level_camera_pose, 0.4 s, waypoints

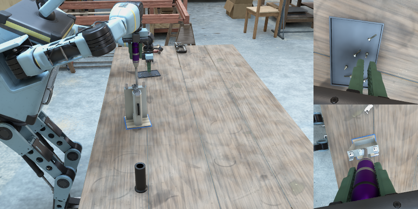R -102 499 1350, 0 100 0, 98 0 21, 32. L -59 789 1871, 0 100 0, 13 0 -99, 9. Base. Camera 831, -1 49 87, 100 1 0
R474625588500600500598500521032 L485697718500600500513500401009 B500500500

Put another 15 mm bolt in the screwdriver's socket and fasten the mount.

R474626588500600501598500521000 L485697718500600500513500401010
